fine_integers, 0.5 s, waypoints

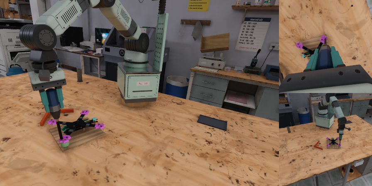R 405 389 952, -7 1 -100, 94 35 -6, 34. Camera 286 953 1220, -29 -88 -37, -96 29 7
40531,38922,95234,-17611,-25275,550,3399

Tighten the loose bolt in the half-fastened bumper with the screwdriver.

39431,38933,95021,-17998,-25686,19,2400
